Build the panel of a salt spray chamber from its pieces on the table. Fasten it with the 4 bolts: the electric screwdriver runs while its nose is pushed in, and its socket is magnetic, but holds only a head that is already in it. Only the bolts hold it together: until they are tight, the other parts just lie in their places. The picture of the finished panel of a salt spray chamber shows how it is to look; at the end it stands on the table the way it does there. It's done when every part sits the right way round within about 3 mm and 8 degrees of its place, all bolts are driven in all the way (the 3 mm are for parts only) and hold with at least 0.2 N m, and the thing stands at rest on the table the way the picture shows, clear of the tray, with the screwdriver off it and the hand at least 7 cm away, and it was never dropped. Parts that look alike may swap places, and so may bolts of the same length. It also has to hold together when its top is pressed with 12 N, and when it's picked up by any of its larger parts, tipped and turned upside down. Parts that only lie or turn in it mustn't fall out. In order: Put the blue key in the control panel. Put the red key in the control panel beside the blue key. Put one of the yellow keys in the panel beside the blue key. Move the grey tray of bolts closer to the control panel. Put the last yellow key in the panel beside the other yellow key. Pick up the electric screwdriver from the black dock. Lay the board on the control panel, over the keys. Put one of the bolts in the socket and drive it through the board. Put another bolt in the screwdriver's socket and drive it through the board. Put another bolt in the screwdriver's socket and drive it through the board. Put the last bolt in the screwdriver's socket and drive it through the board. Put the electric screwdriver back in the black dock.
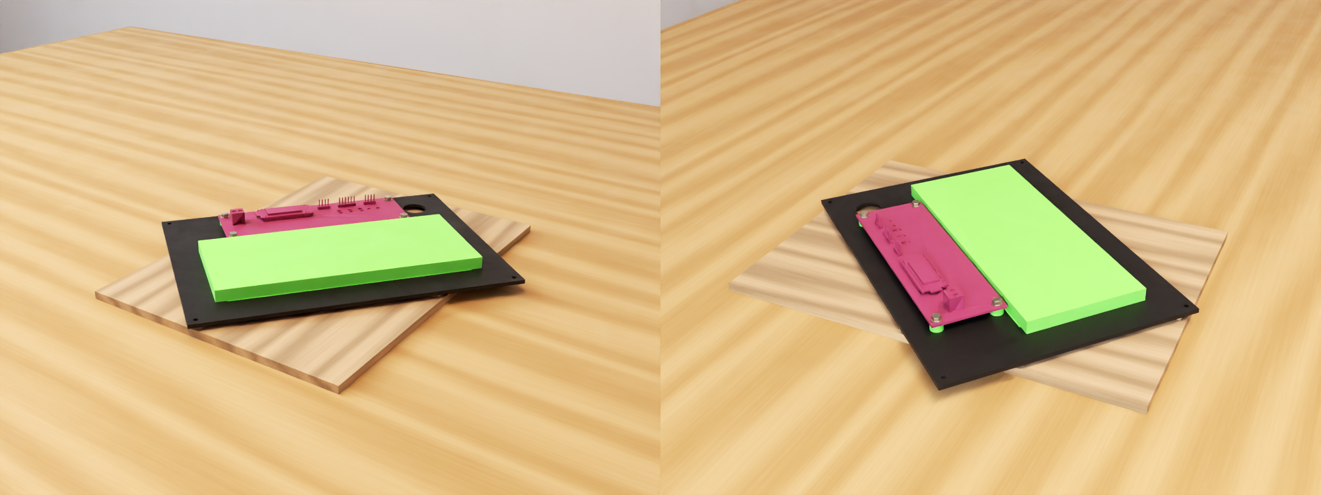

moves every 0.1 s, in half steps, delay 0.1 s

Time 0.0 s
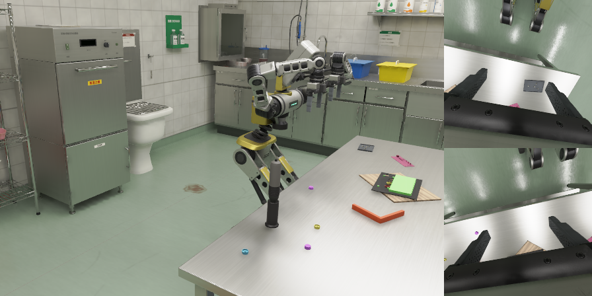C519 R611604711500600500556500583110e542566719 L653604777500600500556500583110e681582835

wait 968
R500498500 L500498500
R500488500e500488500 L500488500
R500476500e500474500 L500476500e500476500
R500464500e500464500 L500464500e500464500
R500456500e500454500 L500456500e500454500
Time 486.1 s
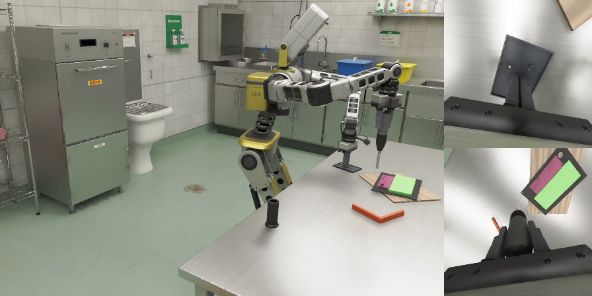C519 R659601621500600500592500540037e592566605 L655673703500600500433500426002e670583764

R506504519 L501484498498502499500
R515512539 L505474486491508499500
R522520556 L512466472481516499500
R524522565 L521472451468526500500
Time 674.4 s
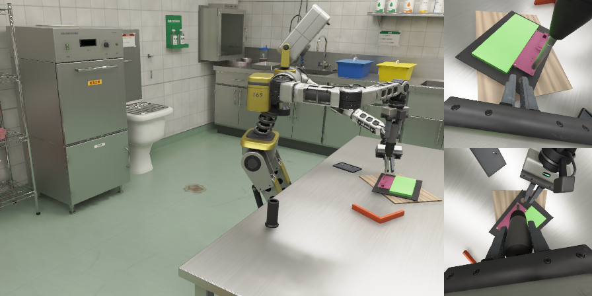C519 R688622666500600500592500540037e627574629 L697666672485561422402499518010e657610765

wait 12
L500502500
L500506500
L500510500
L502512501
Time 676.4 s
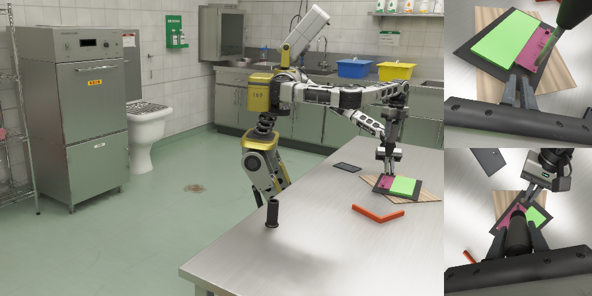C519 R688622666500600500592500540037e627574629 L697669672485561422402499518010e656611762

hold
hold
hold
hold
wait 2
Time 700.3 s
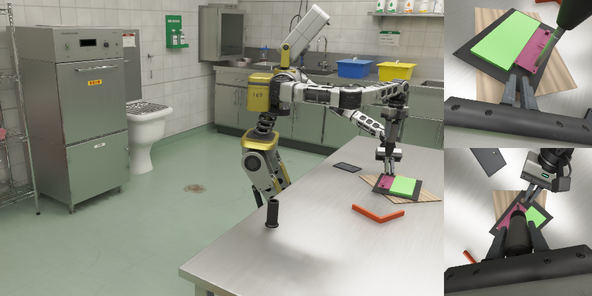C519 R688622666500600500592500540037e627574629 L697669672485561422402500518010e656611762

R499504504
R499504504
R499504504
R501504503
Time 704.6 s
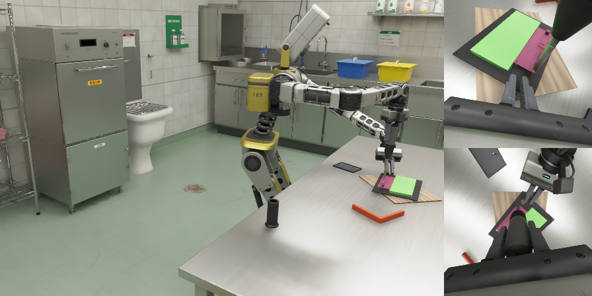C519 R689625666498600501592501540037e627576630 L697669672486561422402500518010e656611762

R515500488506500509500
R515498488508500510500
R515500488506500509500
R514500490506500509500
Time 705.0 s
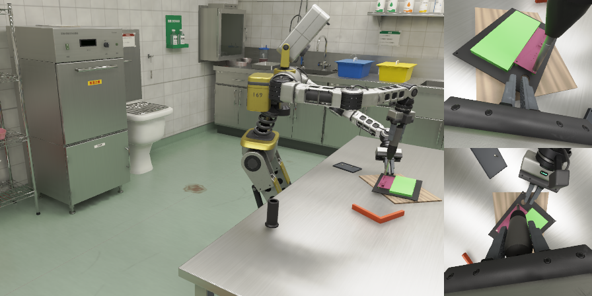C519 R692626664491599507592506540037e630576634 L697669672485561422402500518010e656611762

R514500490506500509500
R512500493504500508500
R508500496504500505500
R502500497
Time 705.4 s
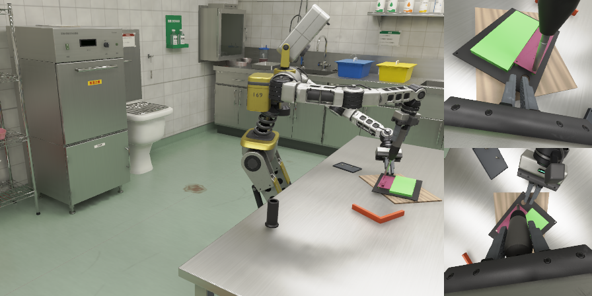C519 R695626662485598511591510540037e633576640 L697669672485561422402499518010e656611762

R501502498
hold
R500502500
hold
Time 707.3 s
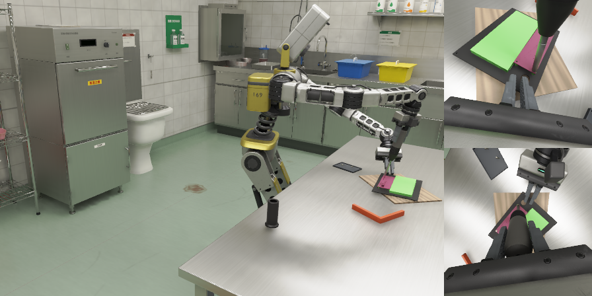C519 R695627662485598511591510540037e633576640 L697669672486561422402500518010e656611762

R490500508495500494500
R490498508495500494500
R490500508495500494500
R490500508495500494500
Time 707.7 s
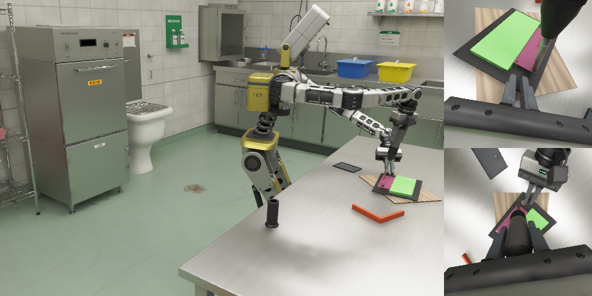C519 R693626663488599508591507540037e631576637 L697669672486561422402500518010e656611762

R490500508495500494500
R488500507495500494500
R487502508495500494500
R487502508496500495500
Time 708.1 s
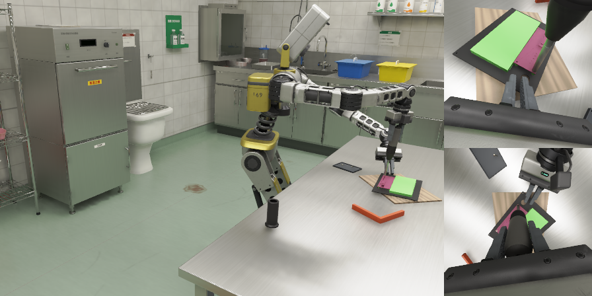C519 R691626665494600504592504540037e629576632 L697669672486561422402500518010e656611762

R489502509496498495500
R491502506496500495500
R495502504497500498500
hold
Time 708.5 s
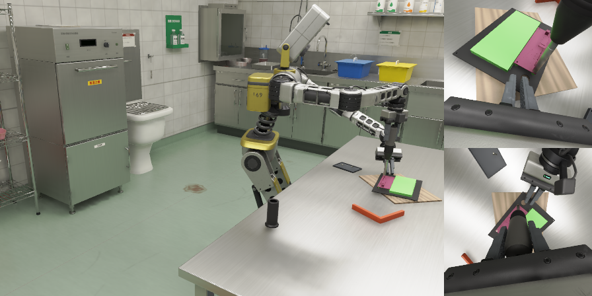C519 R688626667500600500592500540037e627576629 L697669672486561422402500518010e656611762

hold
R500502500
R500502500500500500500
hold
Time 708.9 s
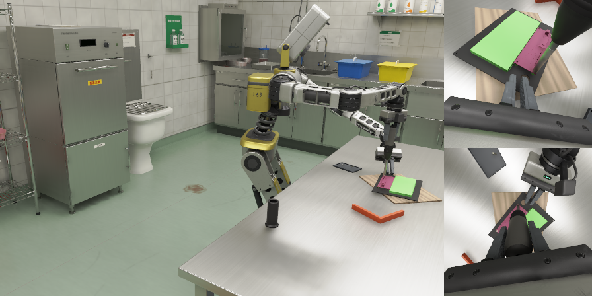C519 R688626667500600500592500540037e627576629 L697669672486561422402500518010e656611762

hold
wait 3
R500506500
R500508500
hold
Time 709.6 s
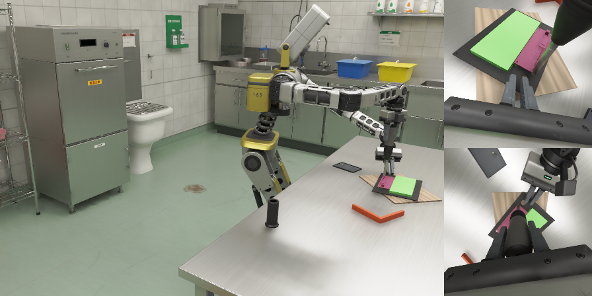C519 R688626667500600500592500540037e627576629 L697669672486561422402500518010e656611762

R500508500
hold
hold
hold
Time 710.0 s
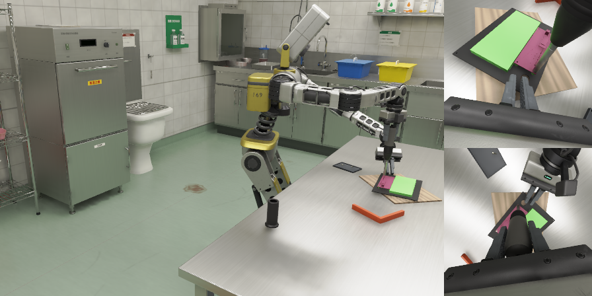C519 R688627667500600499592500540037e627576629 L697669672486561422402500518010e656611762

hold
hold
R501506498
hold
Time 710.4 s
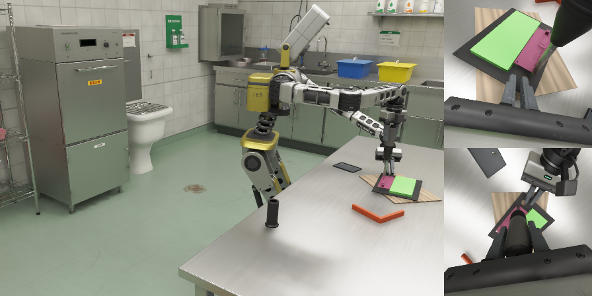C519 R688627667500600500592500540037e627576629 L697669672486561422402500518010e656611762

R501508498
hold
hold
R500508500
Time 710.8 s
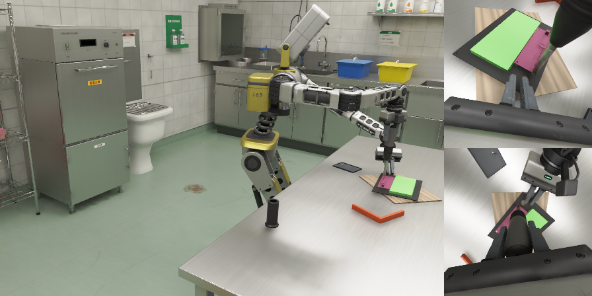C519 R688627667500600500592500540037e627577629 L697669672486561422402500518010e656611762

hold
hold
hold
hold
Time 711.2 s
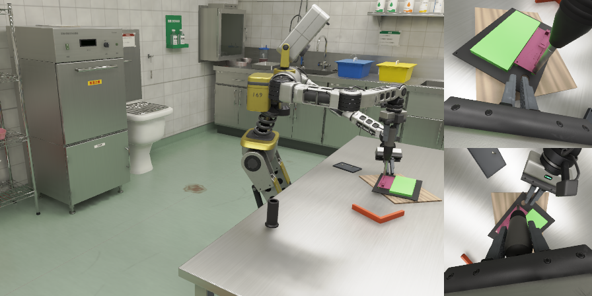C519 R688627667500600500592500540037e627577629 L697669672486561422402500518010e656611762

R501508498
hold
hold
R500508500
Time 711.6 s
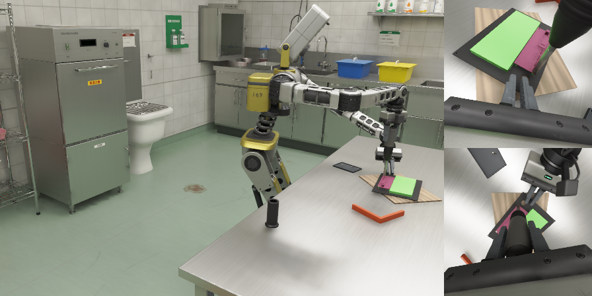C519 R688628667500600500592500540037e627577629 L697669672486561422402500518010e656611762

hold
hold
R501508498
hold
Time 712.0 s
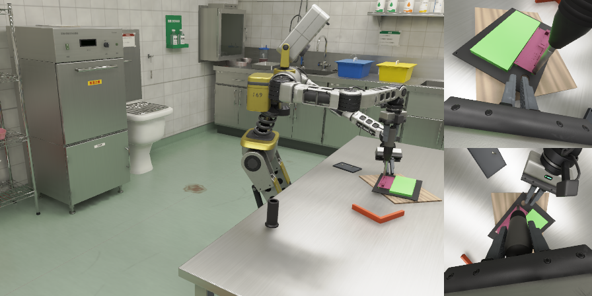C519 R688628667500600500592500540037e627577629 L697669672486561422402500518010e656611762

hold
R501508498
hold
hold
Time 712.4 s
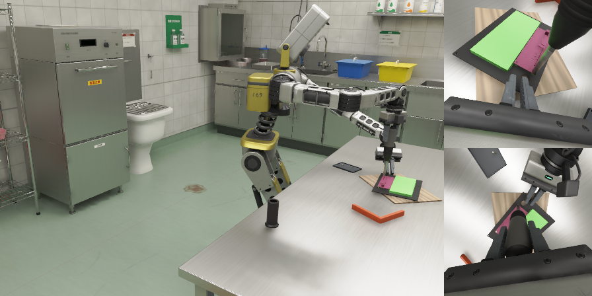C519 R688628667500600500591500540037e627577629 L697669672486561422402500518010e656611762

hold
R501508498
hold
hold
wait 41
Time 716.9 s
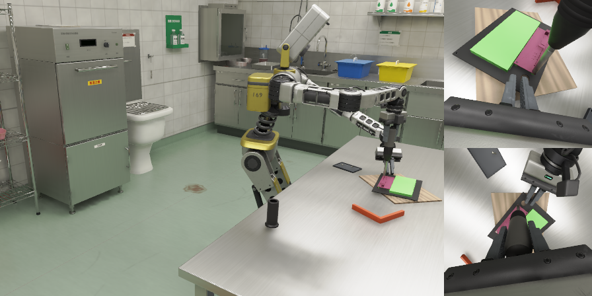C519 R688628667500600500592500540037e627577629 L697669672486561422402500518010e656611762

hold
hold
hold
hold
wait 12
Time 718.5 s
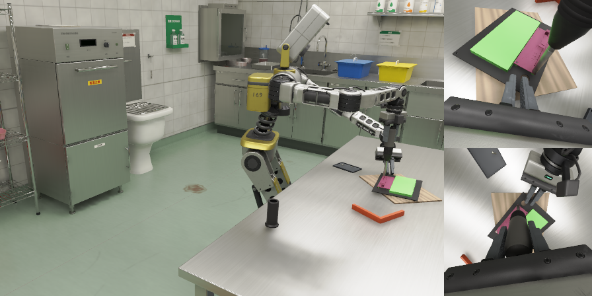C519 R688628667500600500592500540037e627577629 L697669672486561422402500518010e656611762

hold
hold
hold
hold
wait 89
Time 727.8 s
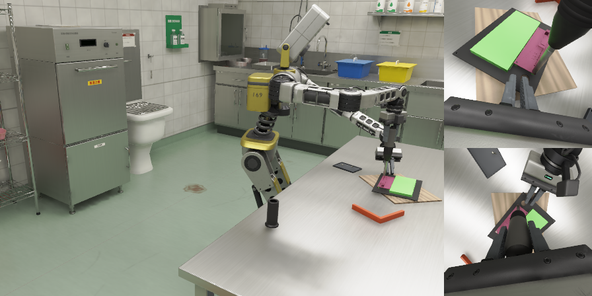C519 R688628667500600500592500540037e627577629 L697669672486561422402500518010e656611762

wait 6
R501506498
R501502498 L499512502
R501498498
R501494498
R500490500
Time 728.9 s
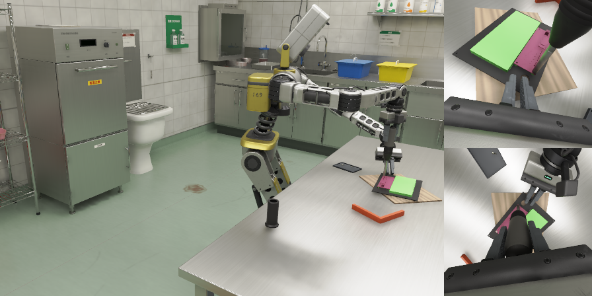C519 R688627667500600500592500540037e627577629 L697669672486560422402500518010e656611762

R500486500
R500480500
R500478500
R502480501 L499510504
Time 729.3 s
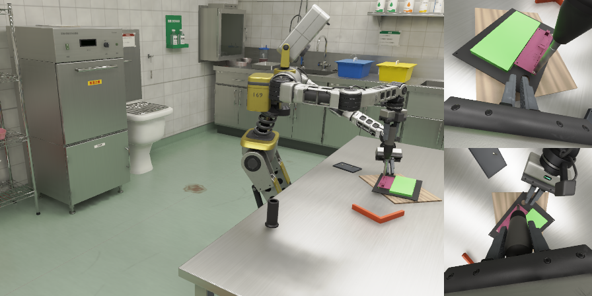C519 R687625667500600500592500540037e627576629 L697669672486560422402500518010e656611762

R502478501 L499502504
R489470498 L494490508504504498500
R470456491 L487474513507512493500
R446444483 L471470521513524485500
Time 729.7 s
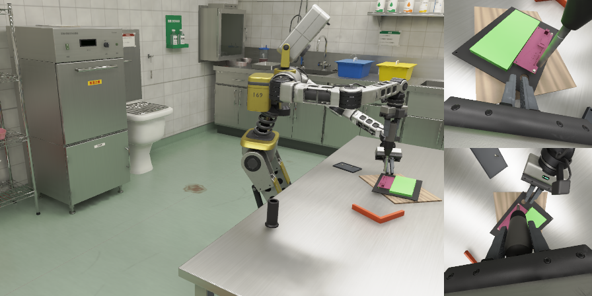C519 R687621667500600500592500540037e626574629 L697668673485562423402500519010e656611764

R431438477 L455486535519540476500
R428440478 L444498544522550471500
R431444480e456466458 L440502549522552471500
R444454483 L440502549524552472500
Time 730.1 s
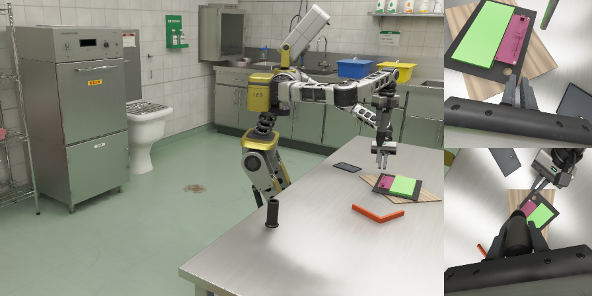C519 R674608663500600500592500540037e618569619 L688664679477574436411511545010e660605772

R462468489e474476482 L440500549525552471500
R480484494 L443500548523552470500
R493492500 L446498551523550470500
L447494549525550471500
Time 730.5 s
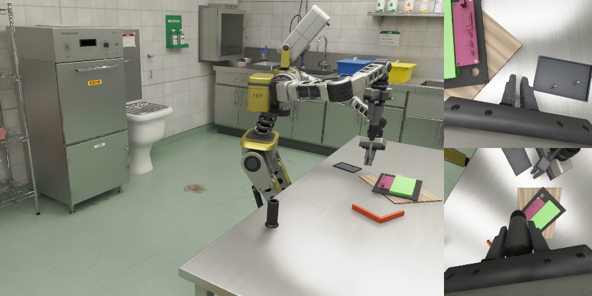C519 R665602660500600500592500540037e612564614 L673665691476590463443518580010e664595778

L447498549524552472500
L450498548524552472500e508458491
L450496548525552471500
L453500541521546473500
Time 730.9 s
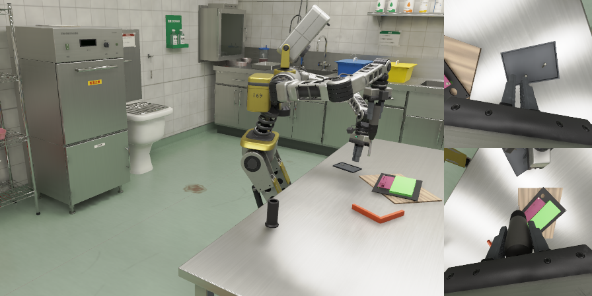C519 R665602660500600500592500540037e612564614 L663664700485598485476511596010e666589778

L463510530516536480500
L478516519511524488500
L489518509506510495500
L495514504
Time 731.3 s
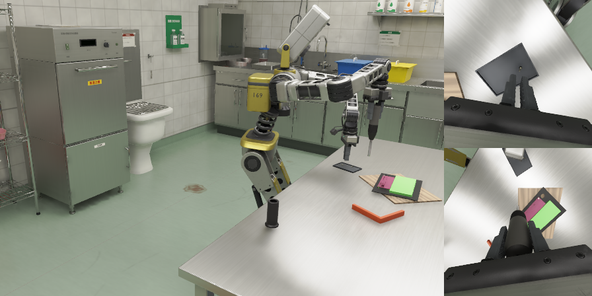C519 R665602660500600500592500540037e612564614 L655666707500600500506500600010e666585774

hold
hold
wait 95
L500502500
L501508498
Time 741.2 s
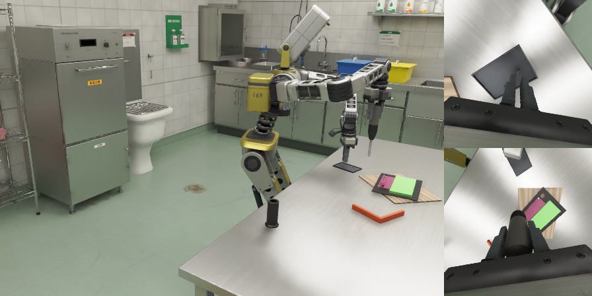C519 R665602660500600500592500540037e612564614 L655667707500600501505499600010e666585774

L501514498
L503520499
L503522499
L501518498
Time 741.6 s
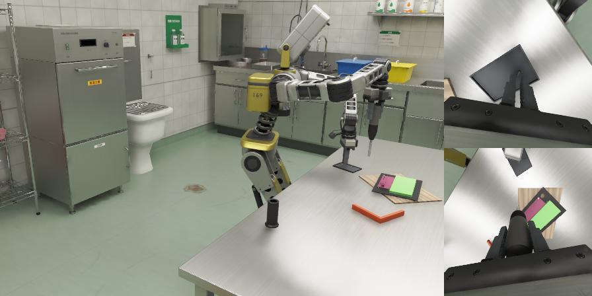C519 R665602660500600500592500540037e612564614 L655670707500600501505499600010e666587773

L500510500
hold
hold
L500500500500500500497
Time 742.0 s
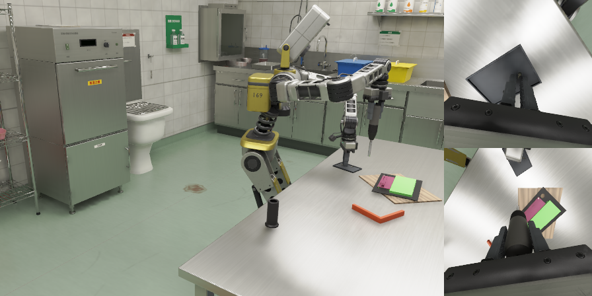C519 R665602660500600500592500540037e612564614 L656673707500600501505499600010e666589772

hold
L500500500500500500497
hold
hold
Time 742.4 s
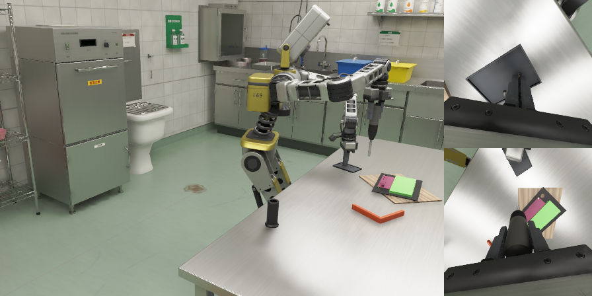C519 R665602660500600500592500540037e612564614 L656673707500600501505499600002e666589772

hold
hold
L500500500500500500505
hold
hold
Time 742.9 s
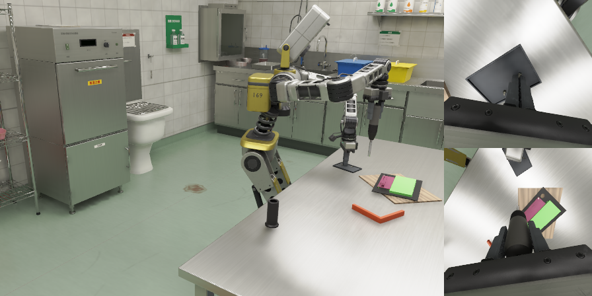C519 R665602660500600500592500540037e612564614 L656673707500600501505499600002e666589772

hold
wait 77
L500500500500500500490
R503500507 L500494500
R508504517 L498486499
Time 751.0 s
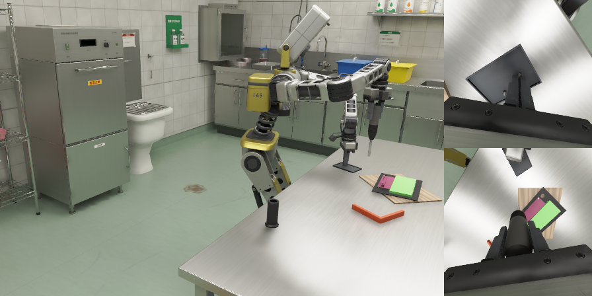C519 R665602660500600500592500540037e612564614 L656673707500600501505499600002e666589772

R515512535 L501476496495494504500
R524520553 L507466490488486511500
R527524564 L514470483478476521500
R525526563 L518484474468464529500
